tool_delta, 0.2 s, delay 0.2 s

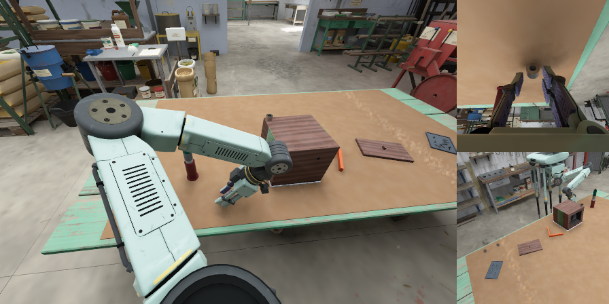R -15 515 331, -57 82 6, -11 0 -99, 36. Base. Head -6 43. Camera 555, 0 68 73, 100 0 0

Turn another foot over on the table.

R504500502500481500500
